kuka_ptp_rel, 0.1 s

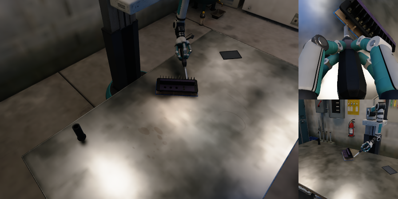R joints -35 67 119 -109 60 -67, 505 58 102, 65 -54 -53, -73 -64 -24, 26, tips 0 -20 145, 20 -6 146, 12 17 146, -13 18 145, -21 -6 145. Torso joints 832. Base. Camera 1103 -917 973, -45 47 -76, 73 69 -1

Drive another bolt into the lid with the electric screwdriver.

GRIP(11.3)
